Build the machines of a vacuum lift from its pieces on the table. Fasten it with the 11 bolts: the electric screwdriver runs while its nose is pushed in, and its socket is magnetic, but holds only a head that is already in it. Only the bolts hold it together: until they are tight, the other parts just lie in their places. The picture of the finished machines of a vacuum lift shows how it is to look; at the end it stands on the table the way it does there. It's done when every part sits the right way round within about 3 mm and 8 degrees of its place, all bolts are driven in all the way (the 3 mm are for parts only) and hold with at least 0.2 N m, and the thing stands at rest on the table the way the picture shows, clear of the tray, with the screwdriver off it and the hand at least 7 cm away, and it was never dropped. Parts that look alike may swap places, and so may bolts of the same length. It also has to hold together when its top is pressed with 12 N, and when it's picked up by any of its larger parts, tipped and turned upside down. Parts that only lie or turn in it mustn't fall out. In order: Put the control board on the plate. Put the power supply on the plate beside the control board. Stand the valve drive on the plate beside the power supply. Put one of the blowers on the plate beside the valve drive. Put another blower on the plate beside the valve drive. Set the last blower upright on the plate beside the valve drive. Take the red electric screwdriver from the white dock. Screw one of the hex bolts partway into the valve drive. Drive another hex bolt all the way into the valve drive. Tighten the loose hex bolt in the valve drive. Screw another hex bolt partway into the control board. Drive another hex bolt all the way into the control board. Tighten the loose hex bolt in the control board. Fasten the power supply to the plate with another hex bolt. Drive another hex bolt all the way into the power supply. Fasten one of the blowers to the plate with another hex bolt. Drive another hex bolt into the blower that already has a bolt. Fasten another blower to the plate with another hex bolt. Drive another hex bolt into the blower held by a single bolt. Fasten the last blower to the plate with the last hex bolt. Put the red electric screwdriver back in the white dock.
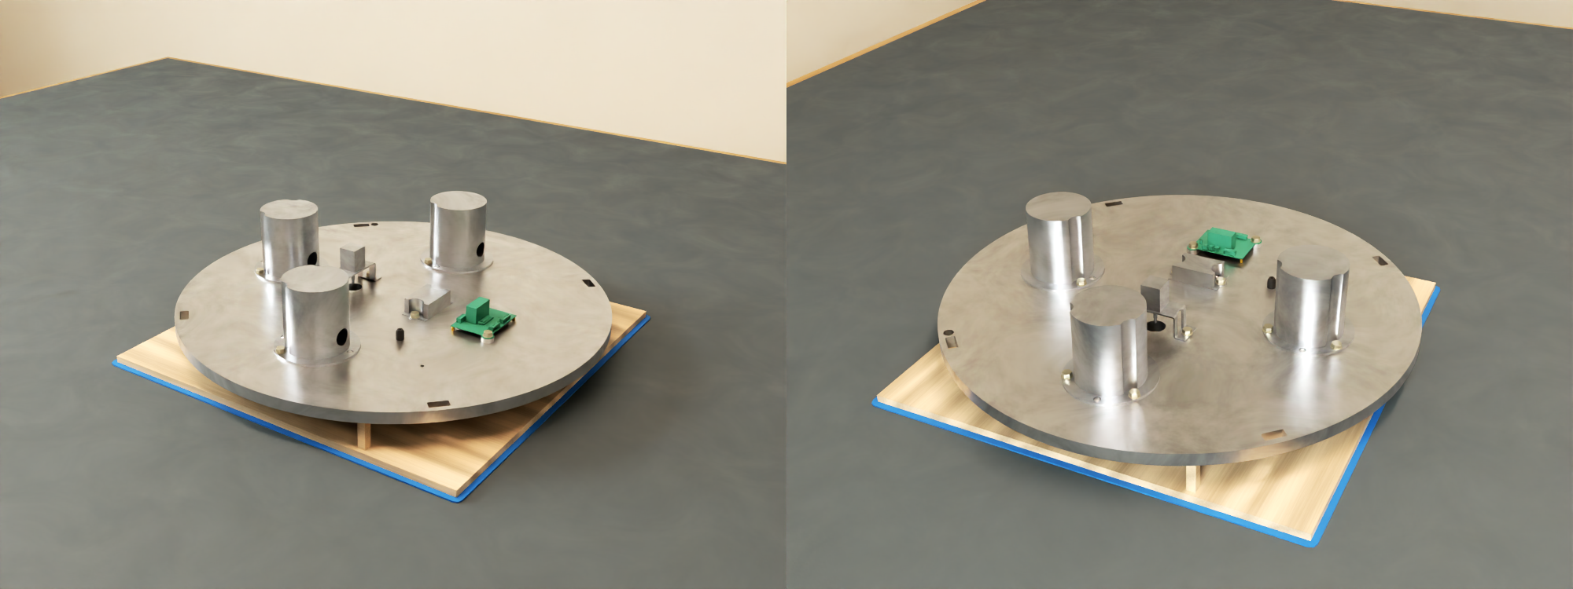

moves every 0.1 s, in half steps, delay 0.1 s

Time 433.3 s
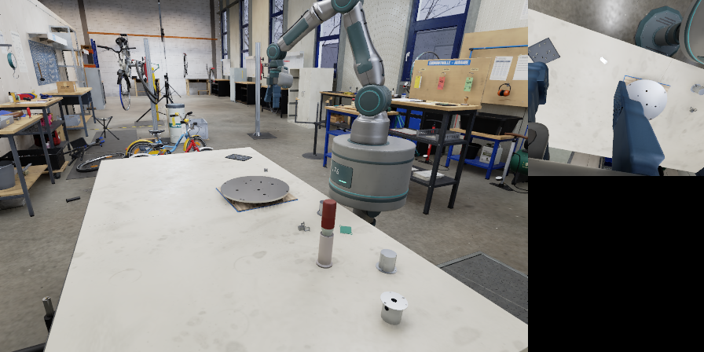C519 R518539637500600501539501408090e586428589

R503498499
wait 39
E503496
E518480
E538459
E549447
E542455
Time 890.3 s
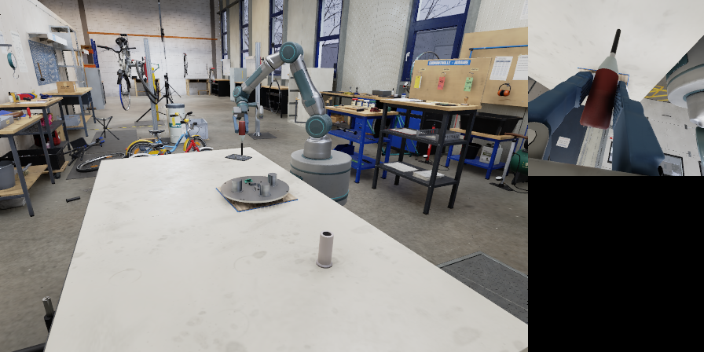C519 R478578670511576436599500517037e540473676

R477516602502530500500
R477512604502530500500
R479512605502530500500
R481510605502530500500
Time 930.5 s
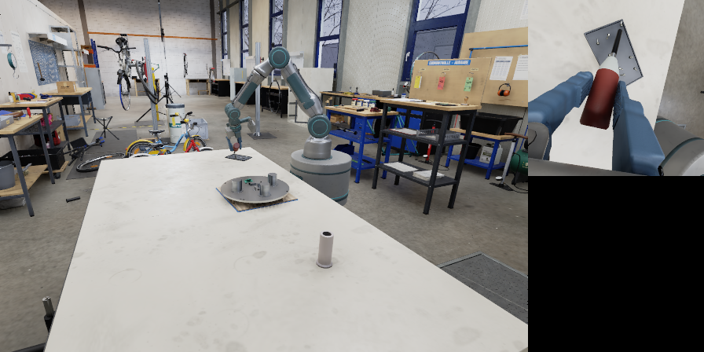C519 R467608698510591540593477529037e524479665

hold
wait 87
R504496500501496498500
R507496503505488489500
R512496507509478480500
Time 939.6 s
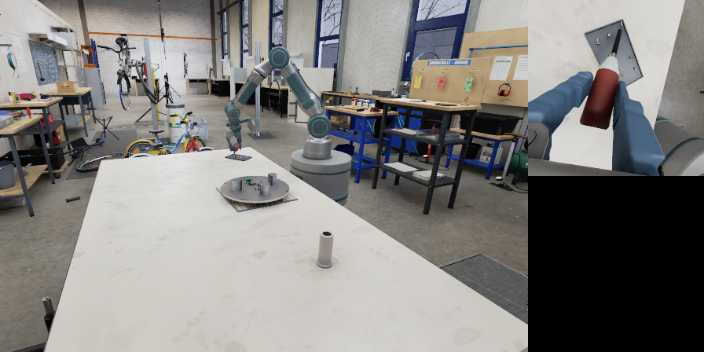C519 R467608698511591540592476530037e524480665

R516494512513466468500
R521492516514460462500
R520492516514458459500
R517492517514458459500
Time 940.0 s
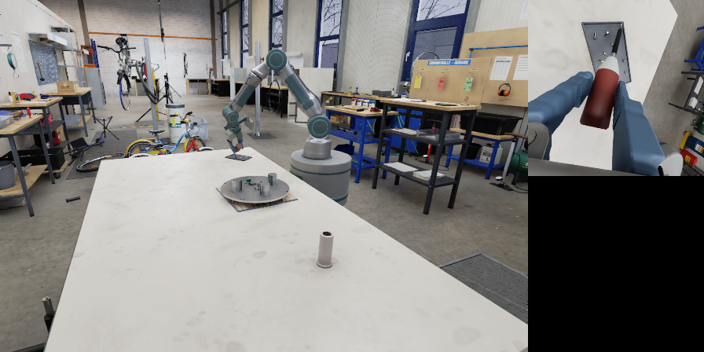C519 R470608701521583552572451549037e518483662

R516492520514458459500
R515490519513460462500
R513488516512468471500
R510490510508478480500
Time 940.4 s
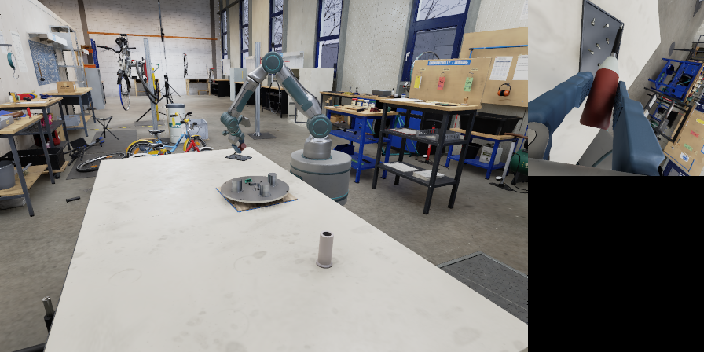C519 R473607706525570567537429560037e514486660

R506494504505490491500
hold
R501496497500500500500
hold
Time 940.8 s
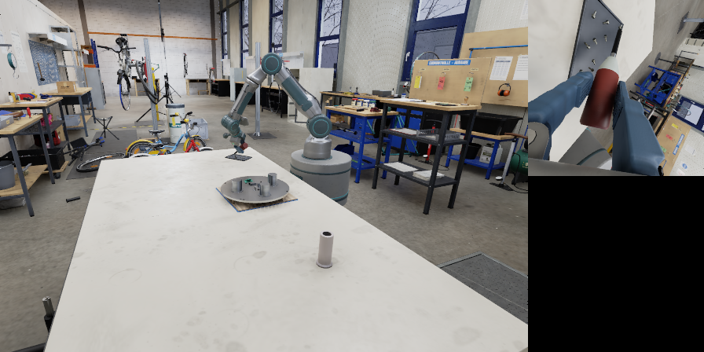C519 R474607707525566571529425560037e514487660

hold
hold
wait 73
R502496499502500499500
R501496502504494494500
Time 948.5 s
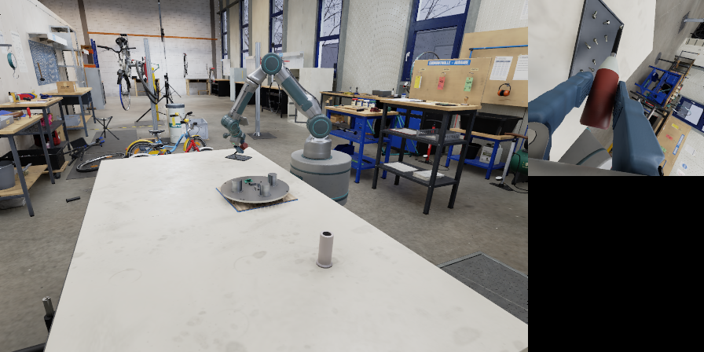C519 R474607707525566571528425560037e513487660

R500498504509490485500
R498498505513486478500
R496498506514484474500
R496496508510486480500
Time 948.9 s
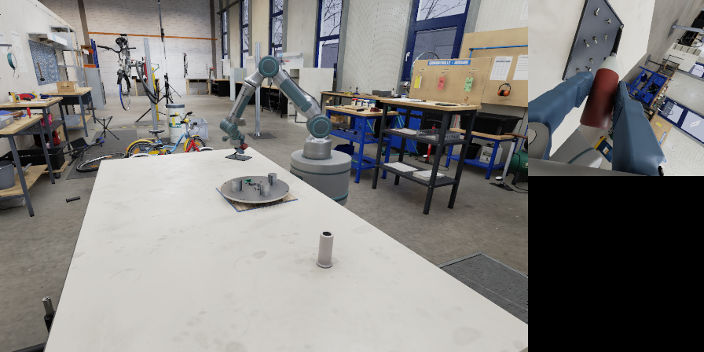C519 R473607708527558577514419557037e510490658

R498498507505492490500
R499500502503496497500
R500502500
R501500498497502505500
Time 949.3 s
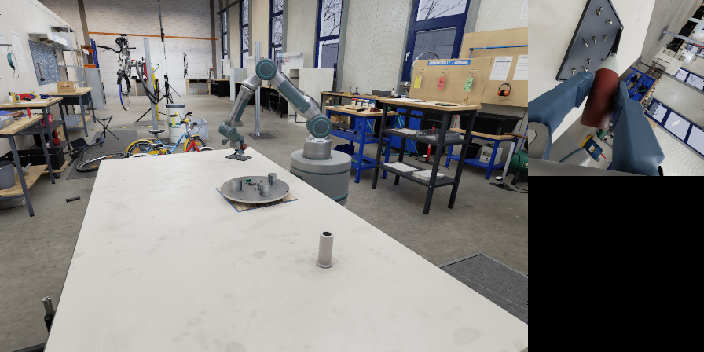C519 R472608709527553581504416554037e506493657

R504500499494506510500
R506498498490510515500
R507498496489512520500
R506500498491510513500
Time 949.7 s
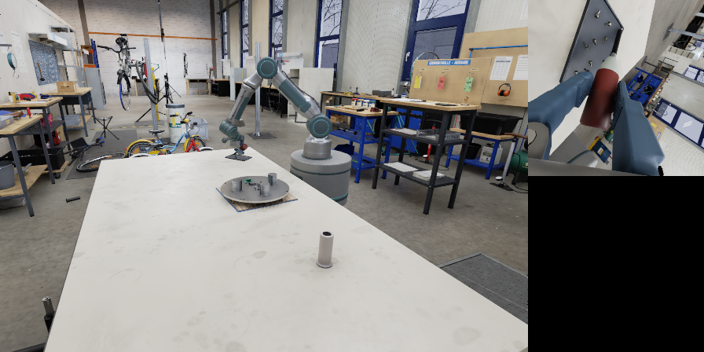C519 R472608709526559577515419557037e508492658

R503500501496504506500
R500500500497504505500
R503500501496504508500
R506498500492508513500
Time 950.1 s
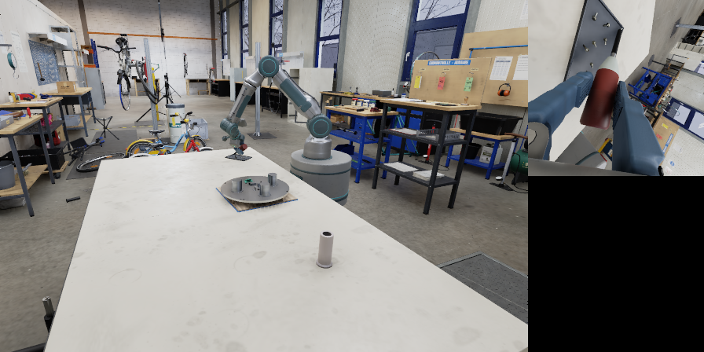C519 R473609709525563574523422559037e511490660

R506498500489512517500
R506498500490510514500
R504498500495506509500
R502498499498504505500
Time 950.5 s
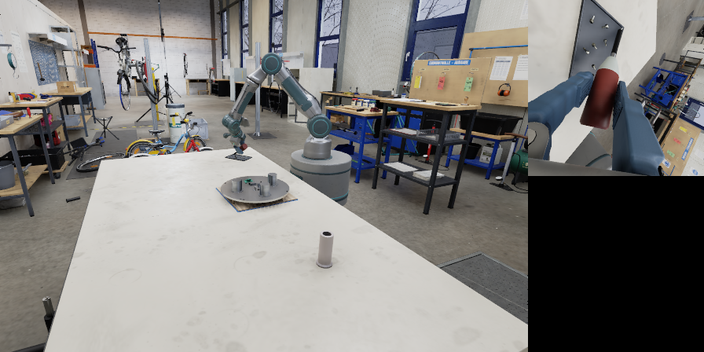C519 R473609709522570568534429562037e514487662

R500500500498506505500
R502500499494508511500
R505498498490512518500
R506496499491510518500
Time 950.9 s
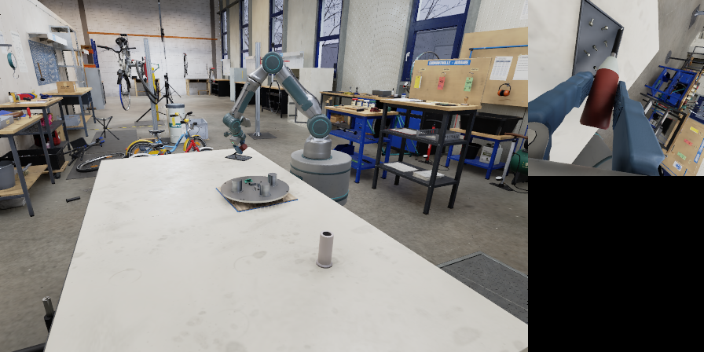C519 R473609709520574565541434562037e515486663

R504496500495508512500
R502498499497504506500
R500500500
R503498501
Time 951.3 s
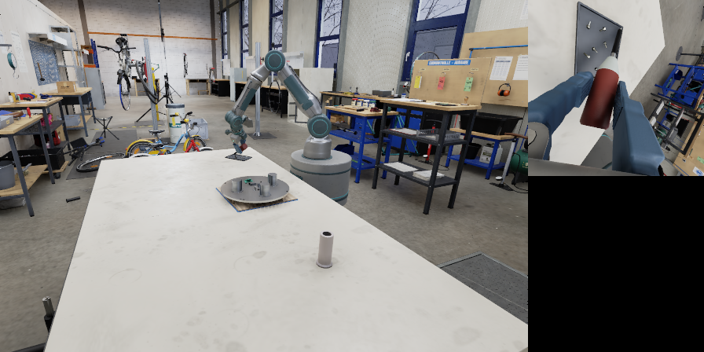C519 R474610709518578561550440563037e518483664

R503496501
R501492502
R502490499
R507488492
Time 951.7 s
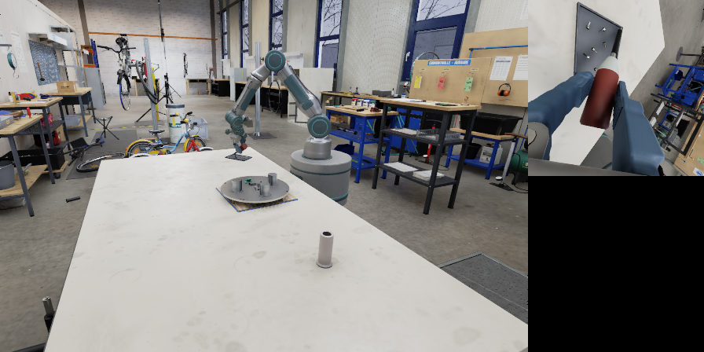C519 R473609709518578560549440563037e519483664

R511486482
R514484476
R515484473
R511488482
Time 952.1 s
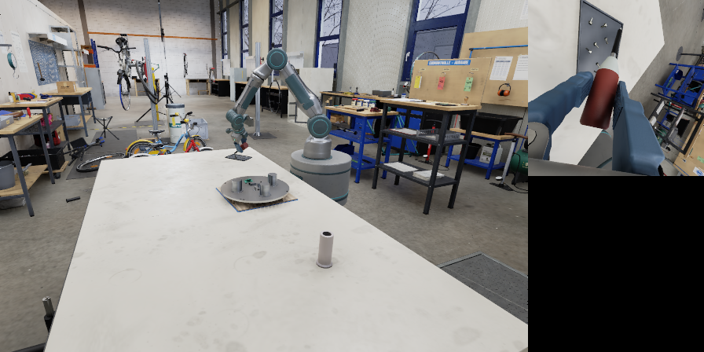C519 R475607706518578560549440563037e521481663

hold
hold
hold
hold
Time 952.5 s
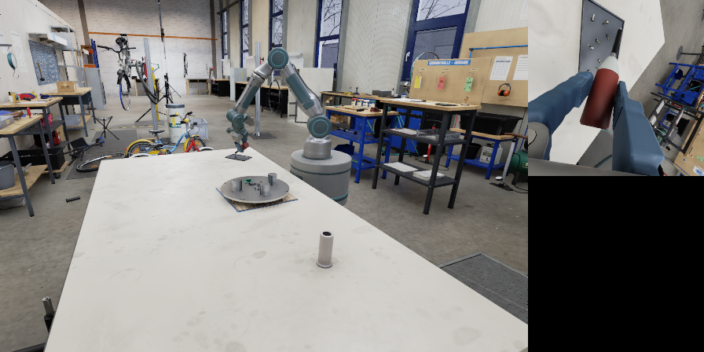C519 R476606704518578560549440563037e522481662

hold
hold
hold
hold
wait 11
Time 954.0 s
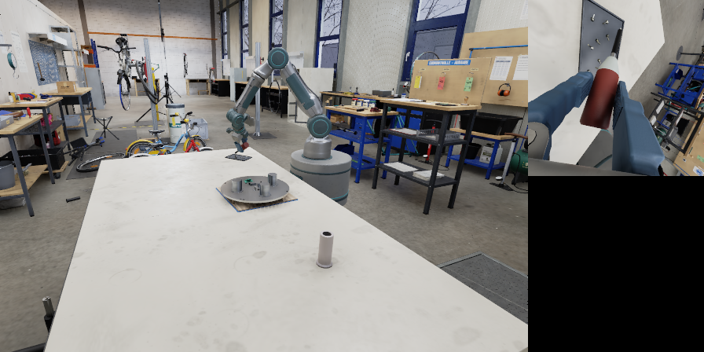C519 R476606704518578560549440563037e522481662

hold
hold
hold
hold
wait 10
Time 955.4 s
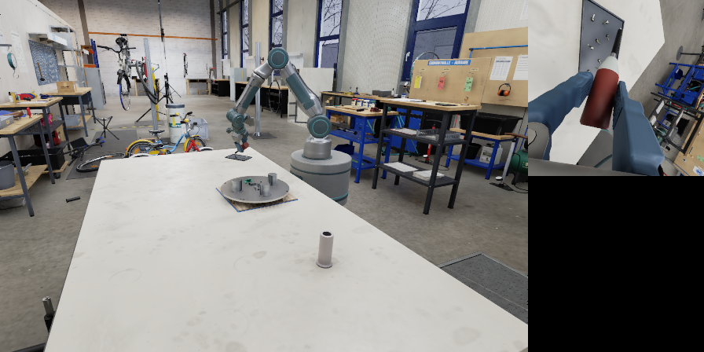C519 R476606704518578560549440563037e522481662

hold
hold
hold
hold
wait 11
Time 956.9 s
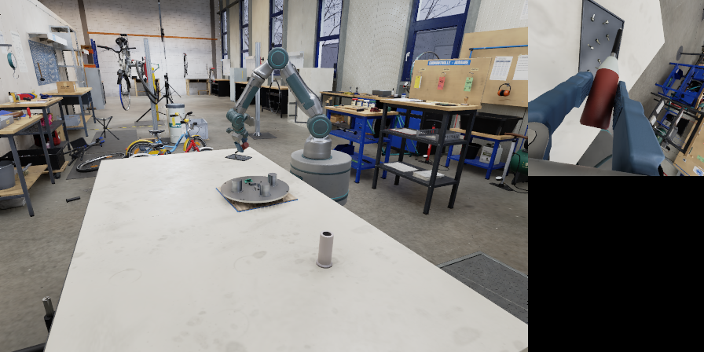C519 R476606704518578560549440563037e522481662

hold
hold
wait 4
R504494486499498498500
R508490470497496495500
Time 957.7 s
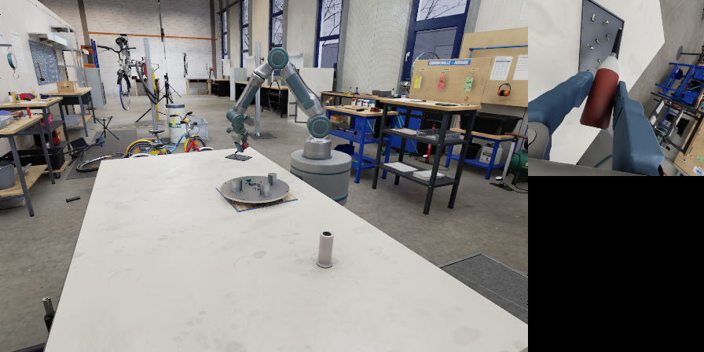C519 R476606704518578560549440563037e522481662

R510482441493494492500
R511478416489490488500
R511474399485488485500
R511472393483486484500
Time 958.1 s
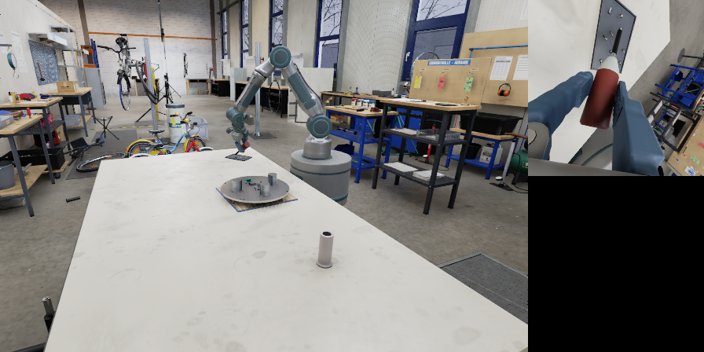C519 R478604693520579558542440568037e525479657

R513472394482488482500
R514472393483488481500
R514472392484488483500
R515472391485486482500
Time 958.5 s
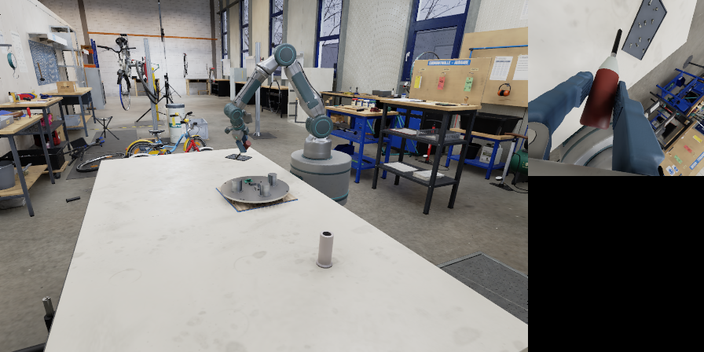C519 R480599670525583550527444578037e529477649

R516472392483486483500
R513472393484488482500
R513472394485488484500
R514474395483488484500
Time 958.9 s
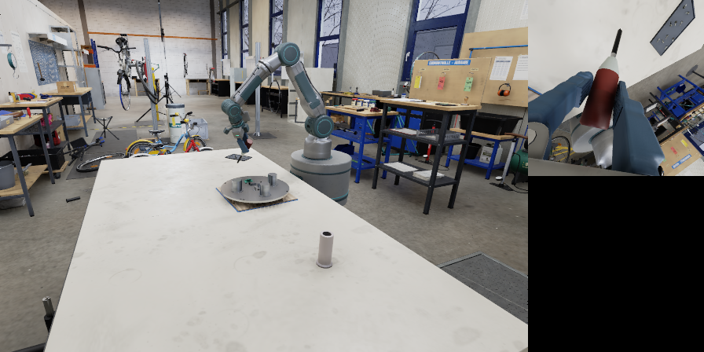C519 R483593647530584544512451586037e531476642

R514472394483488481500
R513472393482488481500
R510472395483486483500
R510474400484486484500
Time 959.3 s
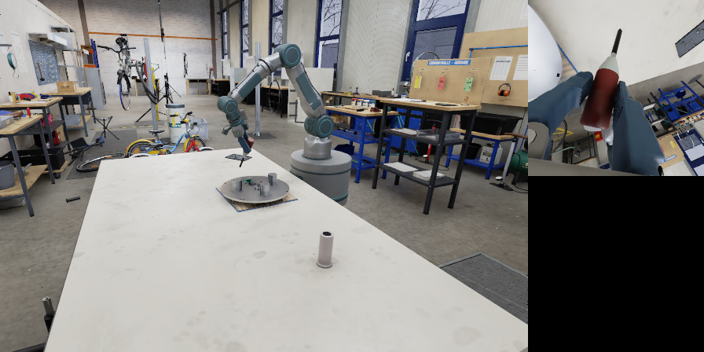C519 R485587622538585537496462592037e530479633

R510472399484488483500
R512472397483488481500
R513470398484488482500
R515470398484488482500
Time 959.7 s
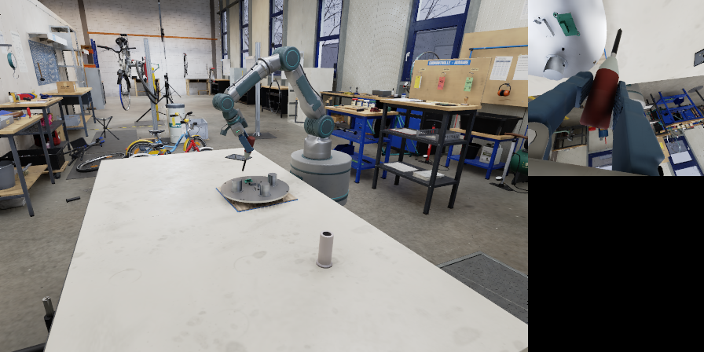C519 R487582600545583532482473595037e528484624

R516470397483488483500
R516470395484486482500
R515470395484486482500
R510472396483488482500
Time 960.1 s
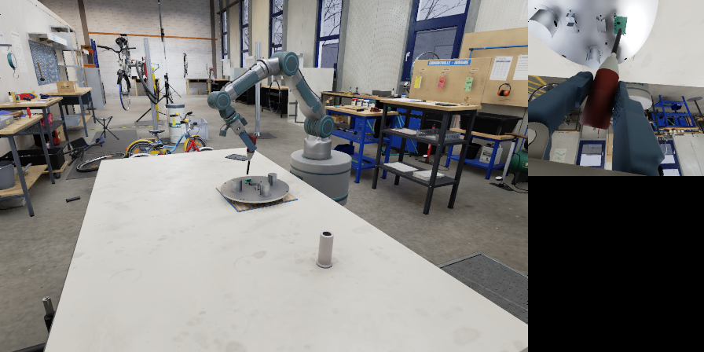C519 R490577580551581529471485595037e526488617

R509492414485490484500
R510520438489492488500
R510536470492496493500
R510536495
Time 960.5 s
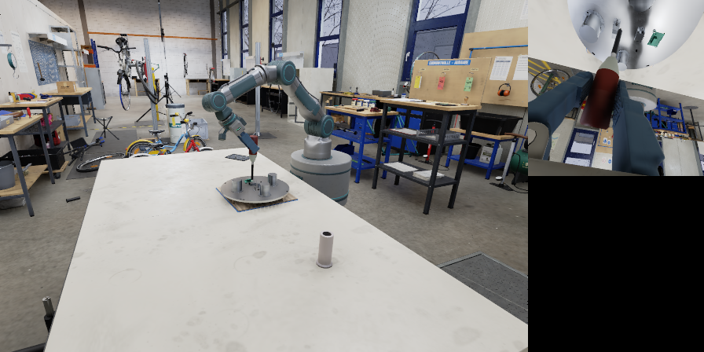C519 R492576562558577526462497593037e522498606

R508524507
R502508505
hold
hold
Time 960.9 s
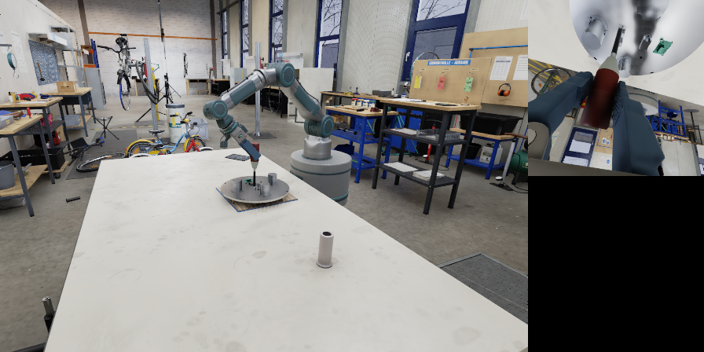C519 R494582561559577525462499592037e522499606

hold
hold
hold
hold
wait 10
